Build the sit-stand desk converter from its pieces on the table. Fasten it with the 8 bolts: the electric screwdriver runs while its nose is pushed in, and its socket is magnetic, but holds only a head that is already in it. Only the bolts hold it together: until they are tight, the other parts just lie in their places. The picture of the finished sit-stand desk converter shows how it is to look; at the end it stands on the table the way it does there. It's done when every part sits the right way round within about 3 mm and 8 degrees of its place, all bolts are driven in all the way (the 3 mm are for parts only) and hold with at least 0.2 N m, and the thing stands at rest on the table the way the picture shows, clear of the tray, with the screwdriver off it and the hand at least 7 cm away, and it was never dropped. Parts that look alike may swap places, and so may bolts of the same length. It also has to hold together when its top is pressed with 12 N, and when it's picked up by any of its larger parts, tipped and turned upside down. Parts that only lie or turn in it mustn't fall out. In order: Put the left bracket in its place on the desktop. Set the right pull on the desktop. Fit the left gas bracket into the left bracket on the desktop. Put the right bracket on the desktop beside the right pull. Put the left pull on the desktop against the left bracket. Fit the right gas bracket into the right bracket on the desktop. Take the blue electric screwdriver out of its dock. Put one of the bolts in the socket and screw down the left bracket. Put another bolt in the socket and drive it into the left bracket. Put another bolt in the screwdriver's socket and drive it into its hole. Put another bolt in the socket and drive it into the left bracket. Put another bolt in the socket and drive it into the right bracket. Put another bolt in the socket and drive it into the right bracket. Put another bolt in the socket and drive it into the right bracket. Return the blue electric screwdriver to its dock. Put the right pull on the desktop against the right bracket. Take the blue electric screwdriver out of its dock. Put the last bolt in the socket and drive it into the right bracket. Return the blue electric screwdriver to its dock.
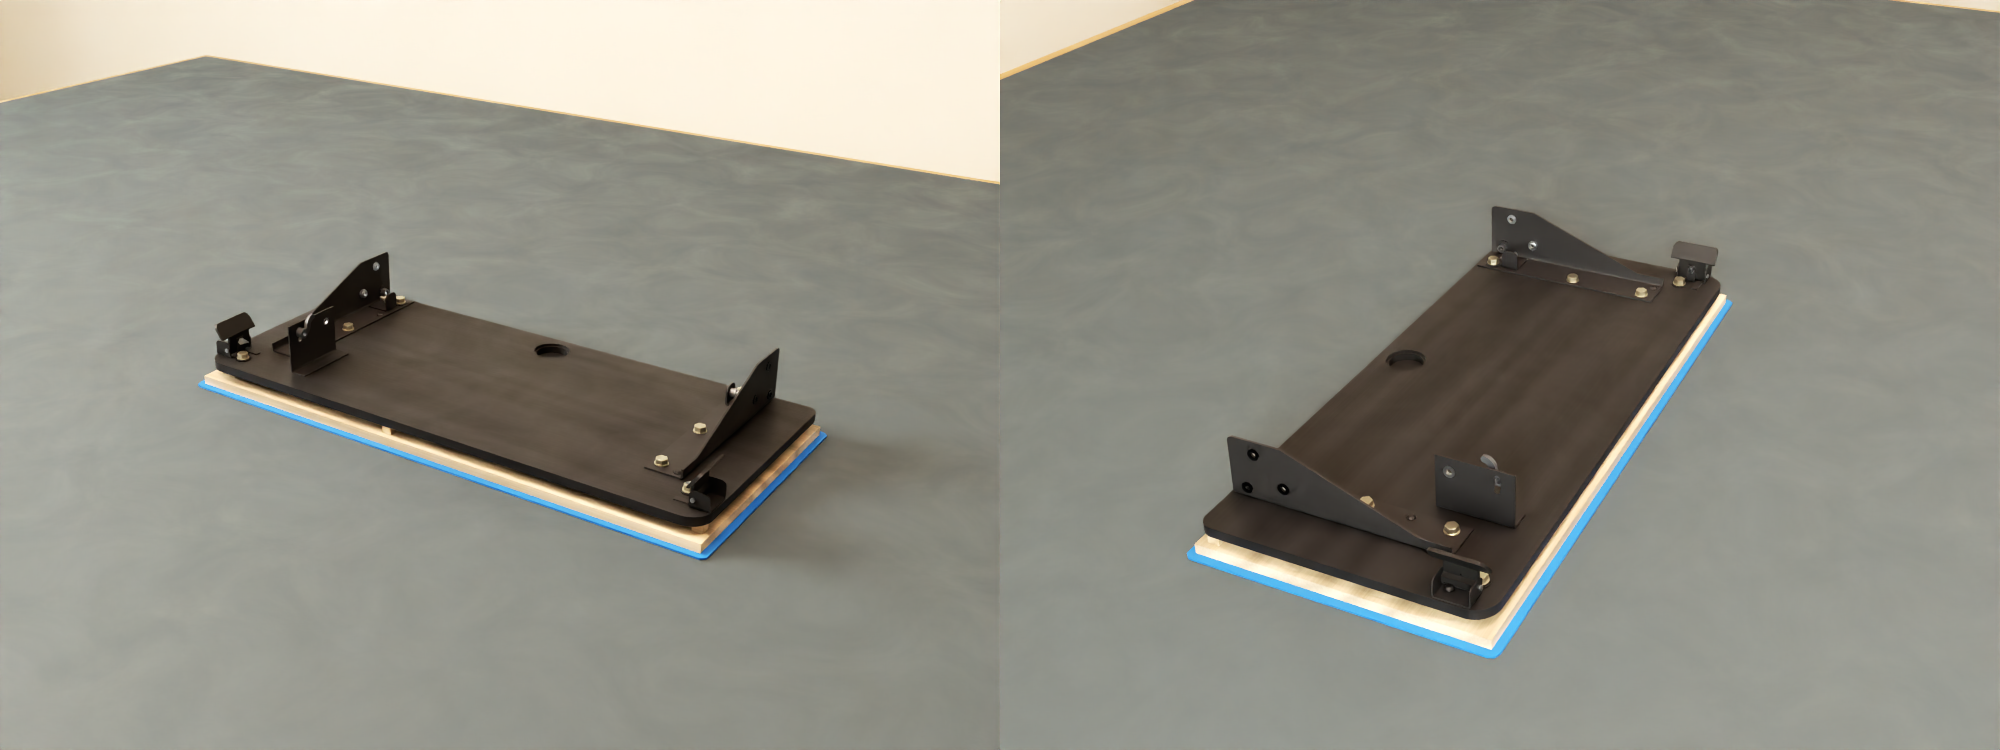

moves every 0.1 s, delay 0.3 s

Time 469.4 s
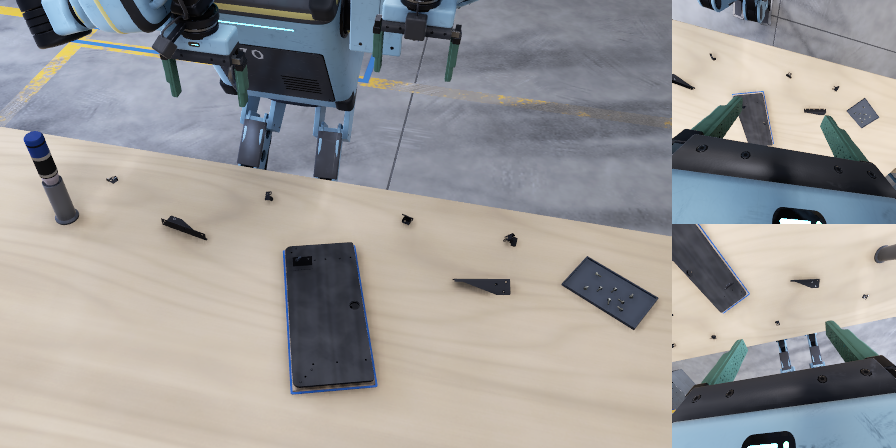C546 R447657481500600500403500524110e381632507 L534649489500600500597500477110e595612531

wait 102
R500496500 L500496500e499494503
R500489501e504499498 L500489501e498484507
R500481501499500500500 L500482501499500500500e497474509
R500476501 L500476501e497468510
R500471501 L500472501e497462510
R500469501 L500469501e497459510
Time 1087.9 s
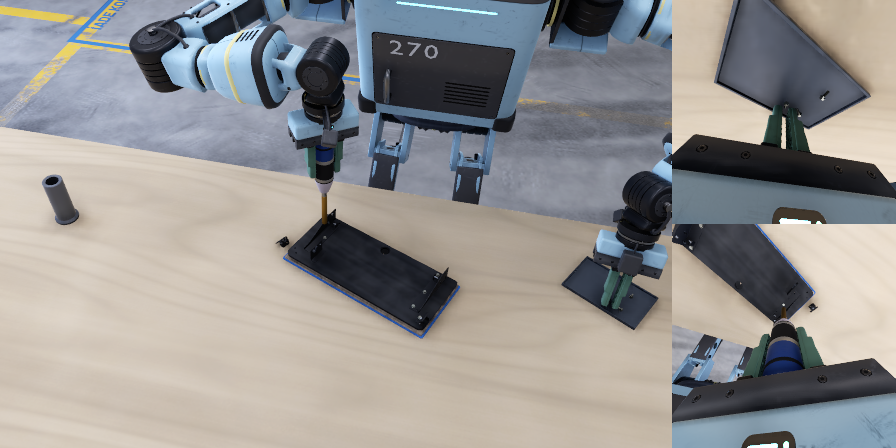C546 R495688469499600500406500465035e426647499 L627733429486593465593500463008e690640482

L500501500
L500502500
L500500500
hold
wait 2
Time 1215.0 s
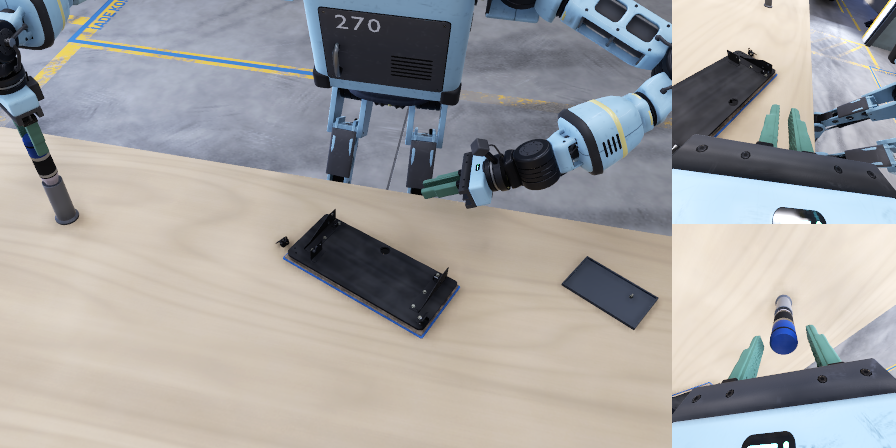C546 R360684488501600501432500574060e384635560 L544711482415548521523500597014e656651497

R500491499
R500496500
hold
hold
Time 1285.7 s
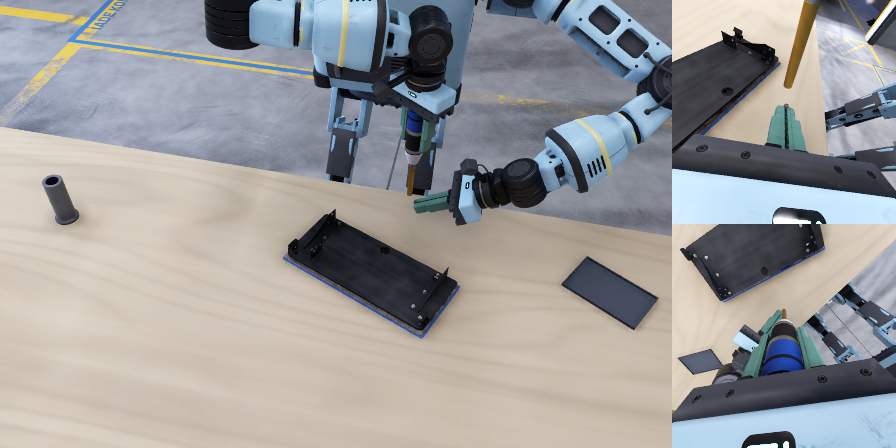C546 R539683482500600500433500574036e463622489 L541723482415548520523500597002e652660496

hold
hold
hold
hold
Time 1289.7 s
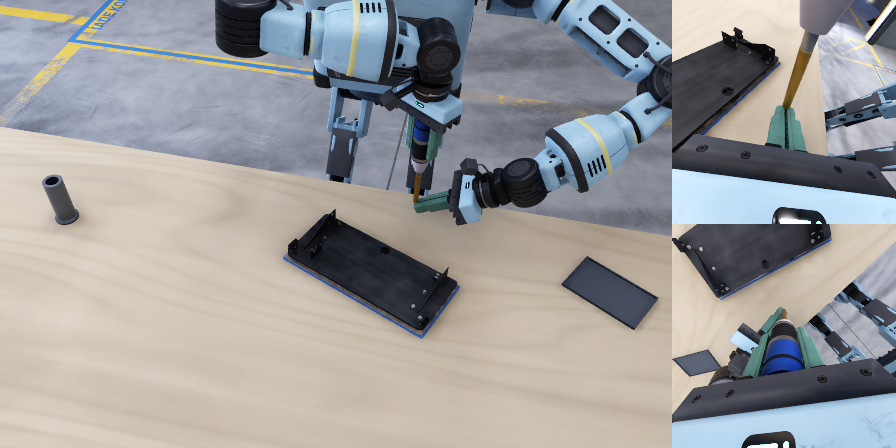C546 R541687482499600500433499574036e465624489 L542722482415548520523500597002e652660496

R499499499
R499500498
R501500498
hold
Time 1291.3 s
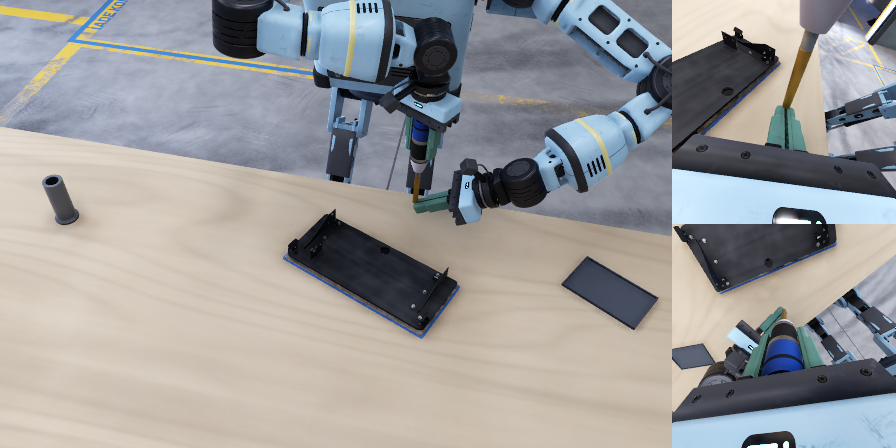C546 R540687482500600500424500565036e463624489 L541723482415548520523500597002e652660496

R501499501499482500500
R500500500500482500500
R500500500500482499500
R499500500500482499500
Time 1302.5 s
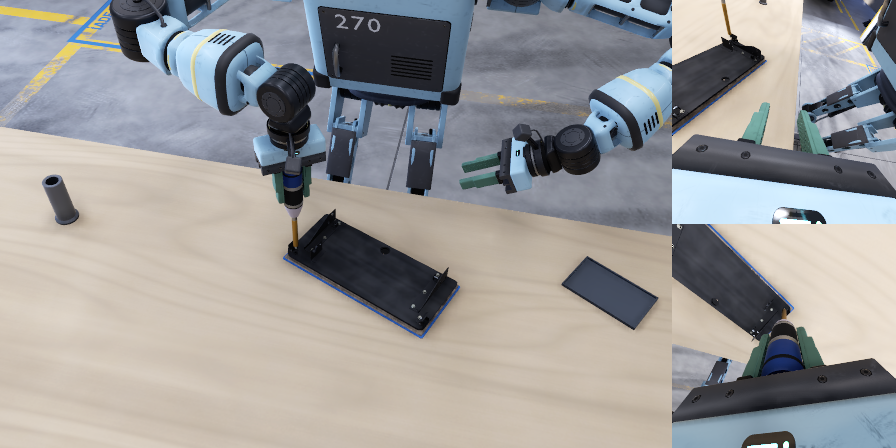C546 R482694459500600499406500465036e419635504 L564708489414548520523500597040e666642513

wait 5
R500501500
R499503501
R499504501
R500504500
R500504500
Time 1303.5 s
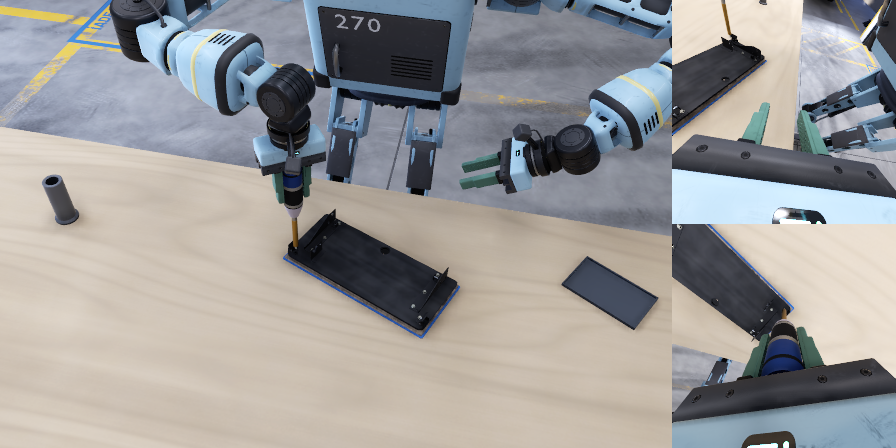C546 R482694459500600499406500465036e418635504 L564708489414548520523500597040e666642513

R500503500
R500502500
hold
R500500500
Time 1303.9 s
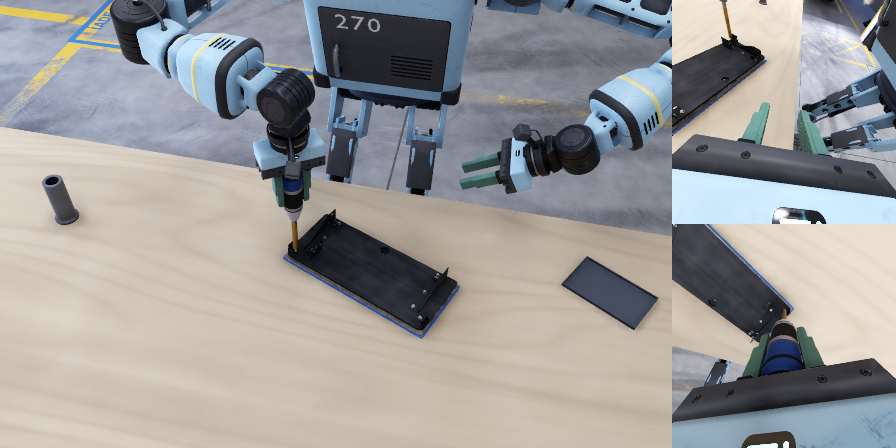C546 R481696459500600499406500465036e418636504 L564708489414548520523500597040e666642513

R501500501
R500500501
R500500501
R499500501
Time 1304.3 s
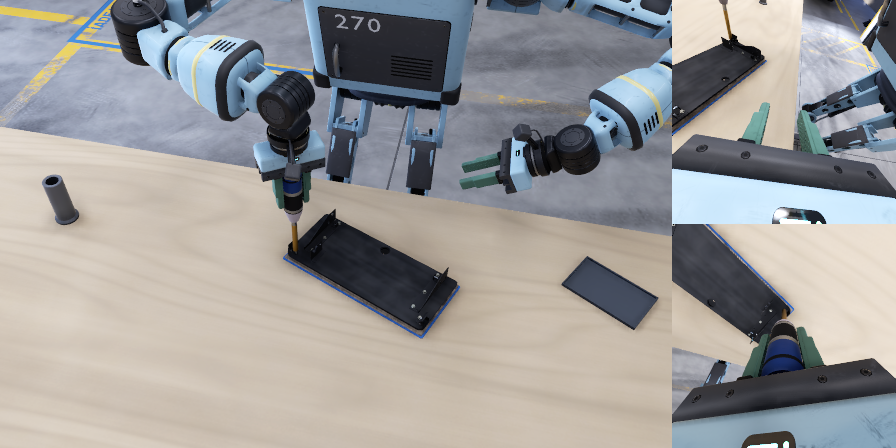C546 R481697459500600499406500465036e418637504 L564708489414548520523500597040e666642513

R499500500
hold
R500500499
R500500499
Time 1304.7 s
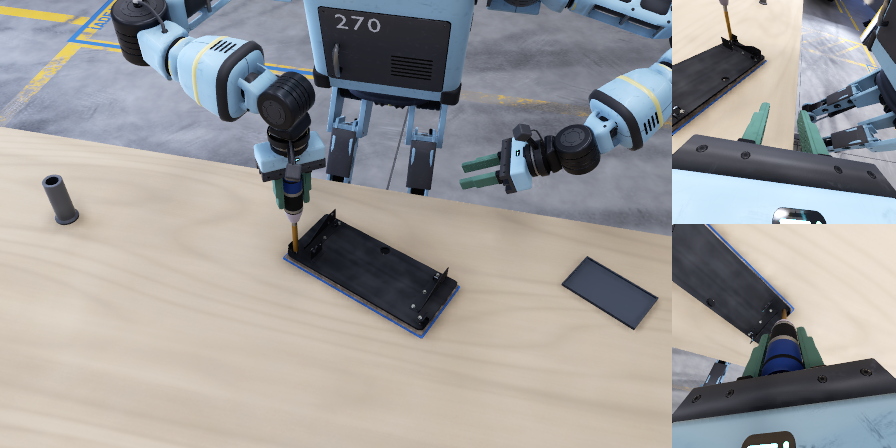C546 R481698459500600499406500465036e418637504 L564708489414548520523500597040e666642513

R501500499
hold
R501500500
R501500501
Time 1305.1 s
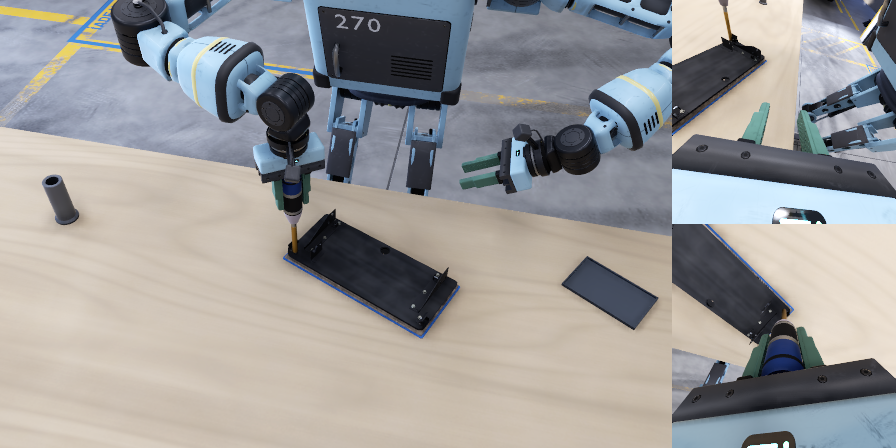C546 R481698459500600499406500465036e418637504 L564708489414548520523500597040e666642513

R501500502
R500500502
R499500501500500500500
R498500501
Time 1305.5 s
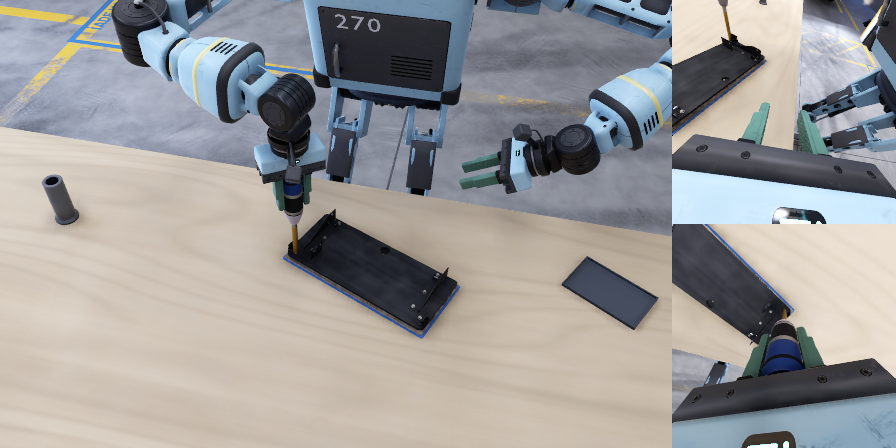C546 R482698459500600499406500465036e419637504 L564708489414548520523500597040e666642513

R498500500
hold
R501499499
hold
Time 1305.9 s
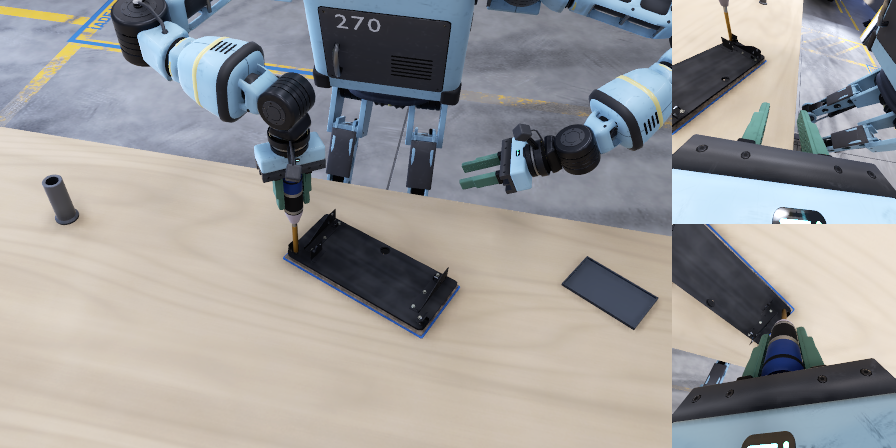C546 R481698460500600499406500465036e418637504 L564708489414548520523500597040e666642513

hold
hold
hold
Re501522503
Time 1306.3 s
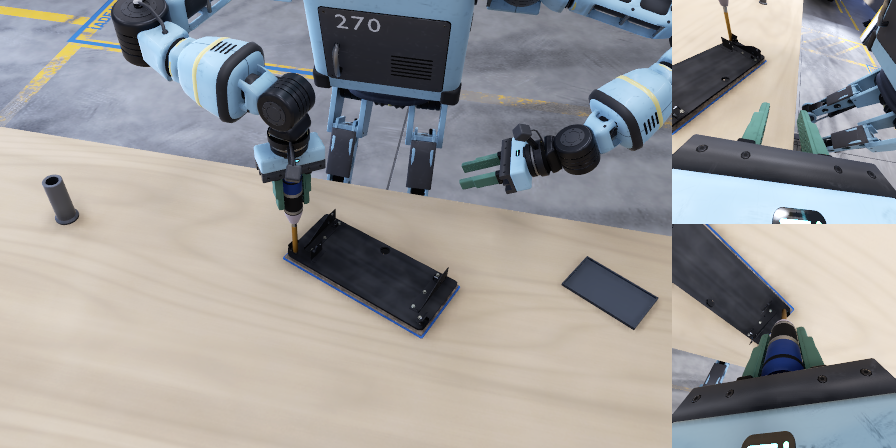C546 R481698459500600499406500465036e419637504 L564708489414548520523500597040e666642513

hold
hold
hold
hold
hold
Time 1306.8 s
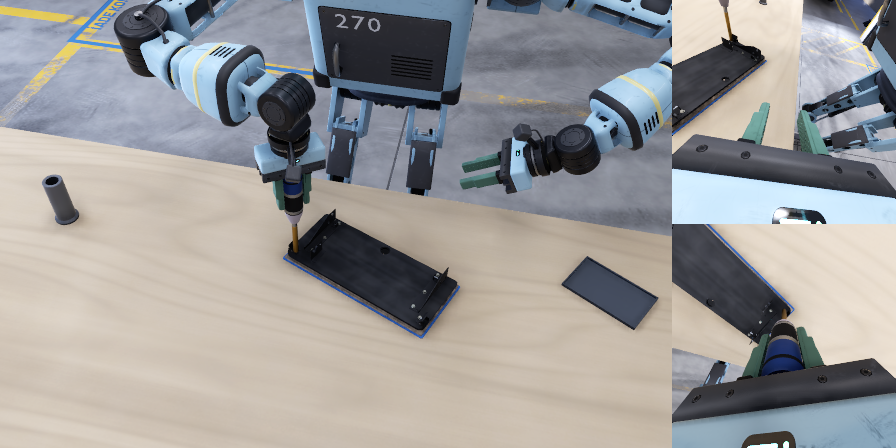C546 R481698459500600499406500465036e419643505 L564708489414548520523500597040e666641513

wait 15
R500500500
hold
R500500500
hold
R501500500
R501500501
R500500501
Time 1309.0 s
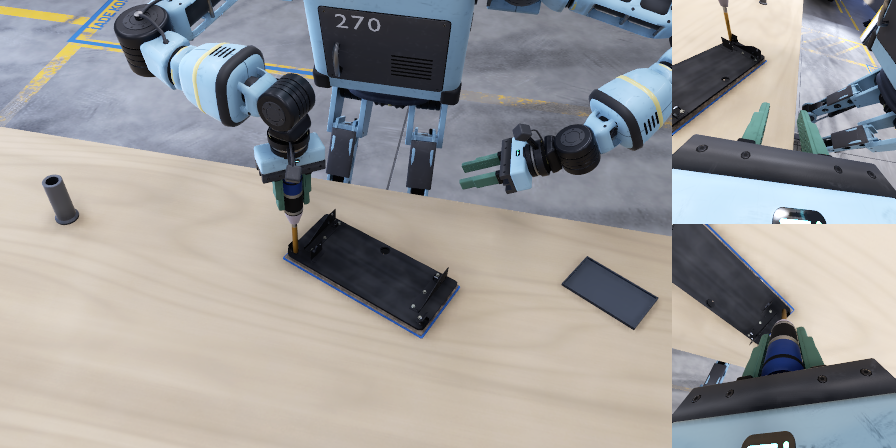C546 R481698459500600499406500465036e419643505 L564708489414548520523500597040e666641513

R499499501
hold
R499499500
R499500499
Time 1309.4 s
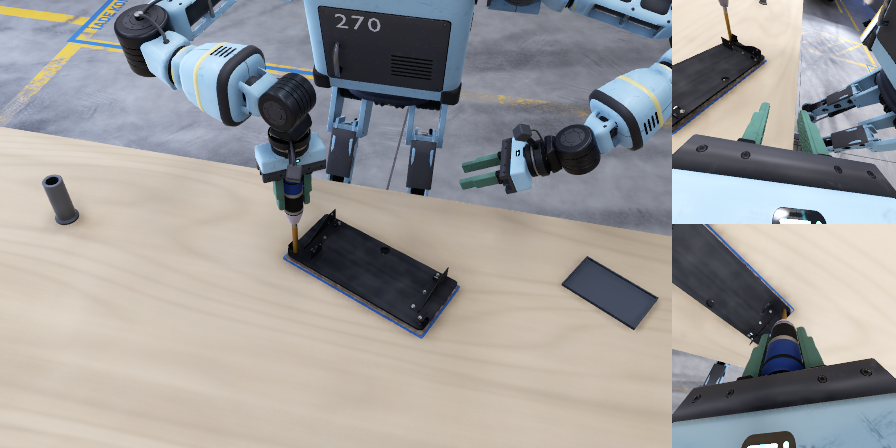C546 R481698459500600498406500465036e419643505 L564708489414548520523500597040e666642513

R500499499
R501499499
hold
R501500500
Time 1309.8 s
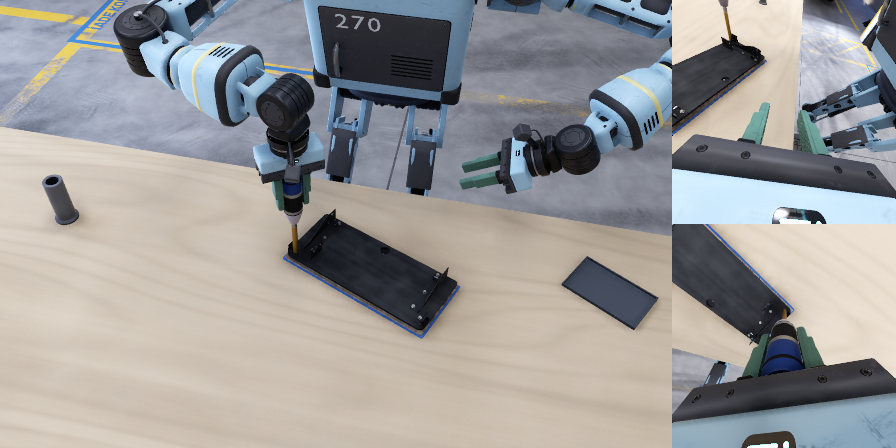C546 R481698459501600499406500465036e419643505 L564708489414548520523500597040e666642513

R501499501
R500499502
hold
R499500501
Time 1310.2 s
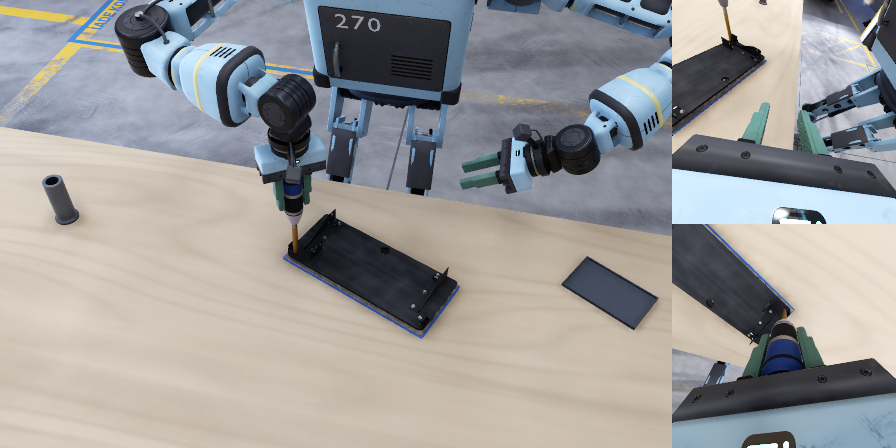C546 R482698459500600499406499465036e419643505 L564708489414548520523500597040e666641513

R499500500
hold
R500499500
hold
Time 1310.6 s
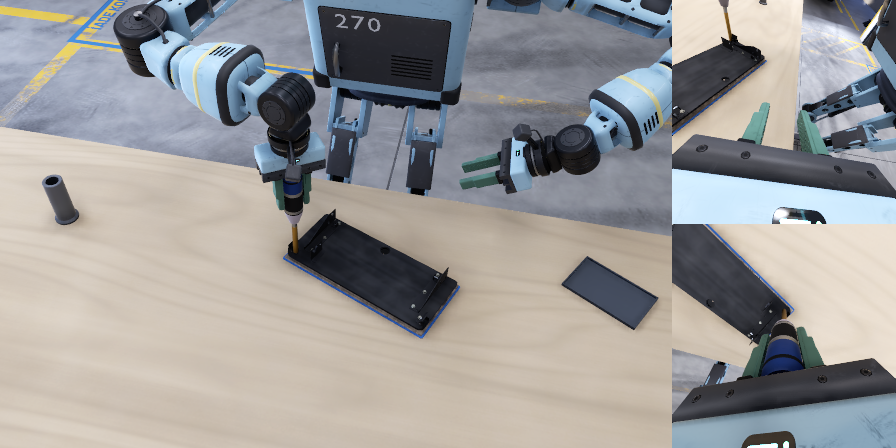C546 R481698459500600498406500465036e419643505 L564708489414548520523500597040e666641513

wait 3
Re502508500
hold
R500500500
hold
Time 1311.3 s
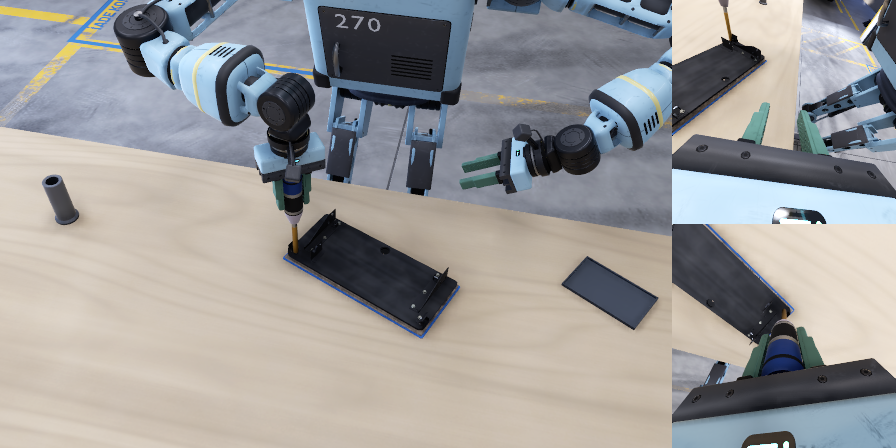C546 R481698459500600499406500465036e419643505 L564708489414548520523500597040e666642513

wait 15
R500500500
R500501500
R500503500
R500504500
hold
R500503500
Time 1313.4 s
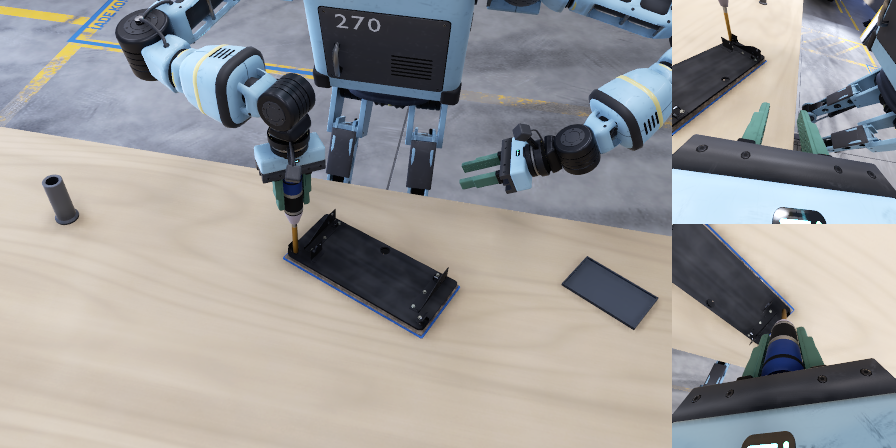C546 R481698459500600499406500465036e419645505 L564708489414548520523500597040e666642513

R500504500
hold
hold
R500504500
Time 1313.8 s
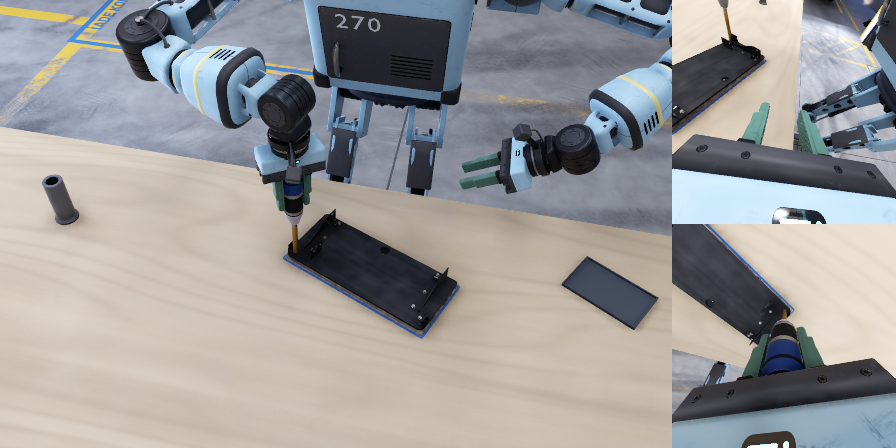C546 R482699459500600499406500465036e419645505 L564708489414548520523500597040e666642513

hold
hold
hold
R500504500
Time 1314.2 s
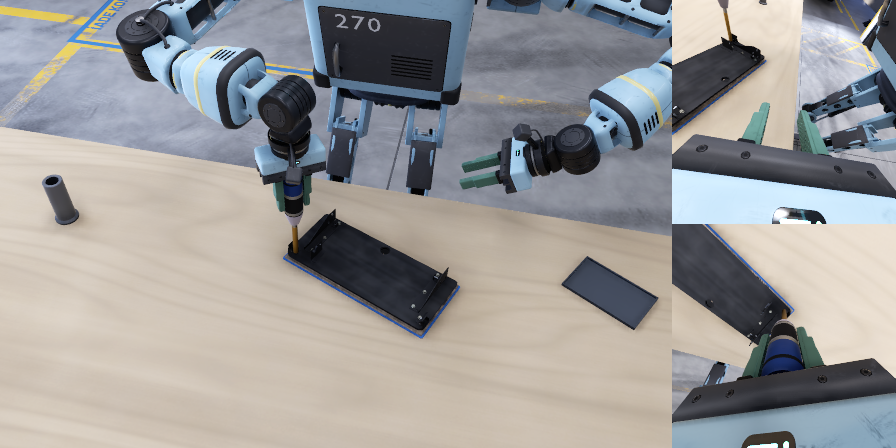C546 R482699459500600499406500465036e419646505 L564708489414548520523500597040e666642513

hold
hold
R499504500
hold
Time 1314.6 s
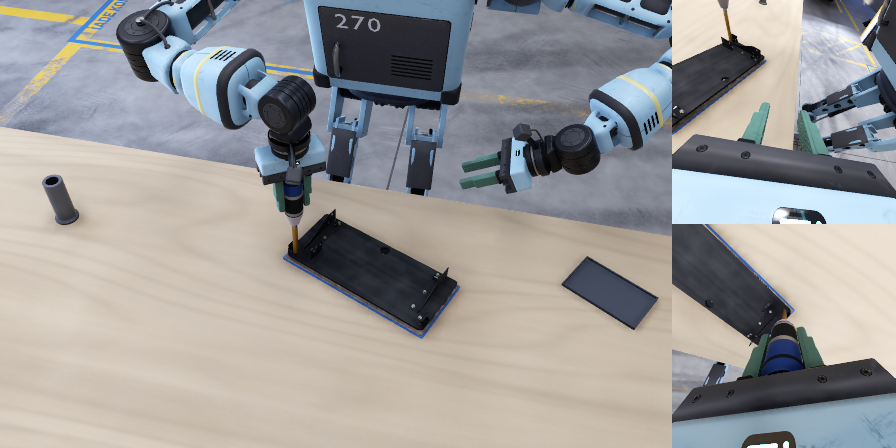C546 R482699459500600499406499465036e419646505 L564708489414548520523500597040e666642513

R500504500
R500504500
hold
hold
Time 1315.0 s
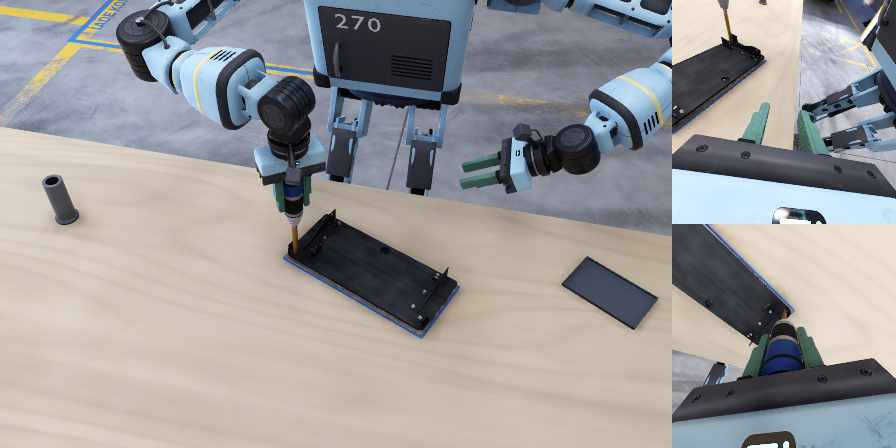C546 R481700459500600499406500465036e419646505 L564708489414548520523500597040e666642513

R500504500
R500505500
hold
hold
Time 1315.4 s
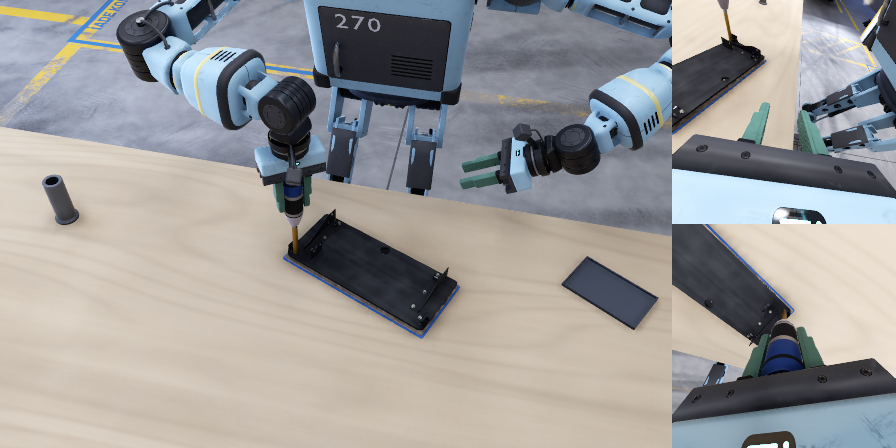C546 R482700459500600499406500465036e419646505 L564708489414548520523500597040e666642513

hold
hold
hold
hold
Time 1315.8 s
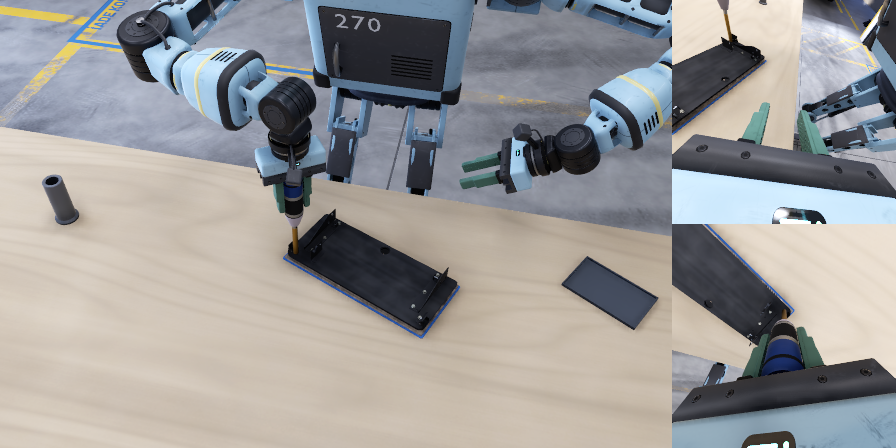C546 R482700459500600499406499465036e419646505 L564708489414548520523500597040e666642513

hold
hold
R499504500
Re500507501
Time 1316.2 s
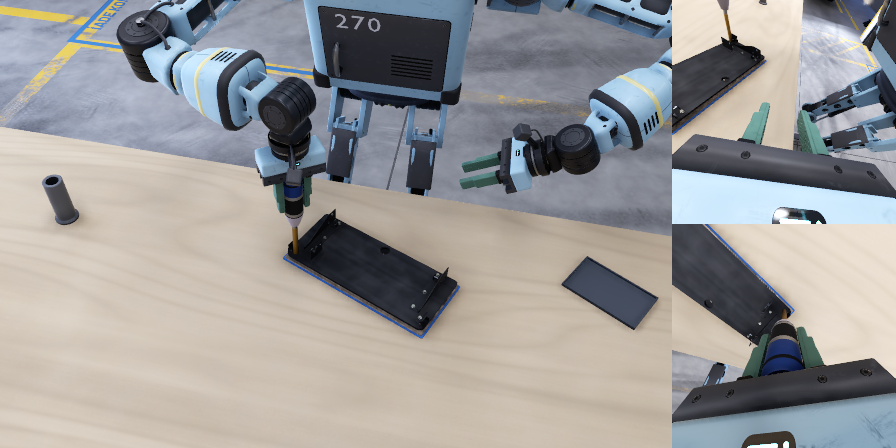C546 R482700459500600499406499465036e419646505 L564708489414548520523500597040e666642513

hold
hold
hold
hold
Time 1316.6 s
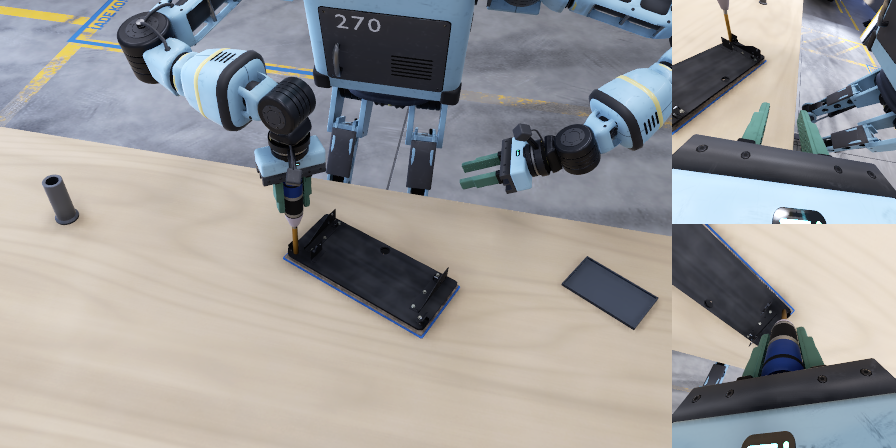C546 R482700459500600499406500465036e419647505 L564708489414548520523500597040e666642513

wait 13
R500503500
R500502500
R500501500
R500500500
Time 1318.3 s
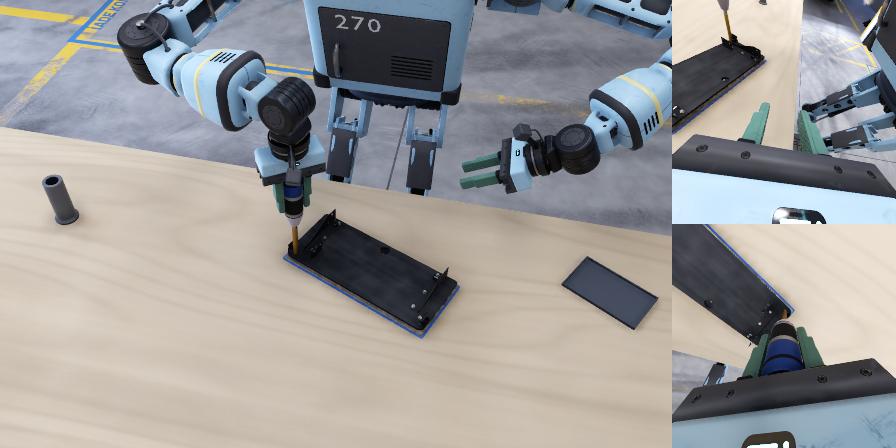C546 R482700459500600499406500465036e419647505 L564708489414548520523500597040e666642513

R500499500
R500498500
R500496500
R500494500
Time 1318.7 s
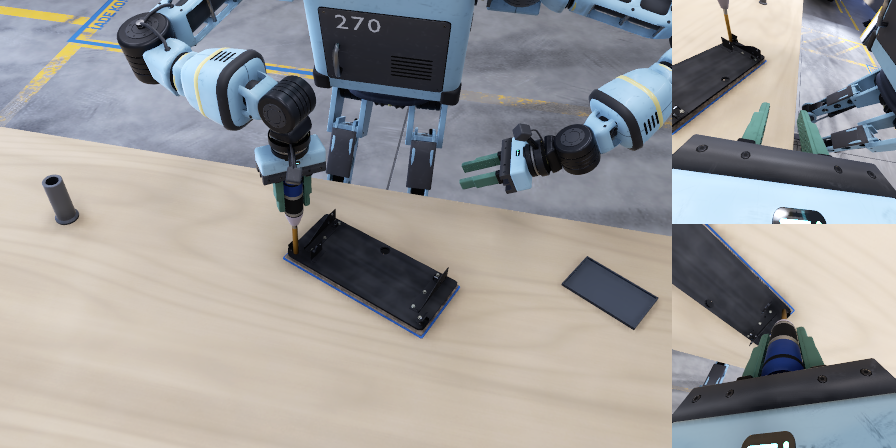C546 R482699459500600499406500465036e419647505 L564708489414548520523500597040e666642513

R500493500
R500495500
hold
hold
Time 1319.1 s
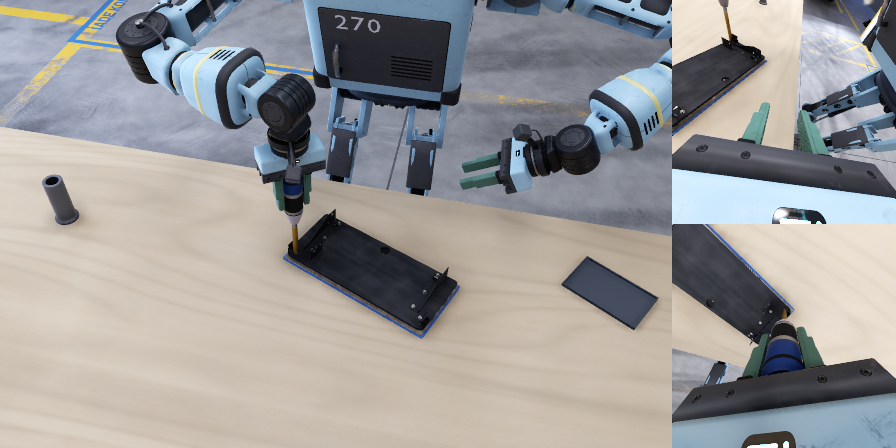C546 R481698459500600499406500465036e419647505 L564708489414548520523500597040e667642513

hold
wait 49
R500497500
R500493500
R500488501
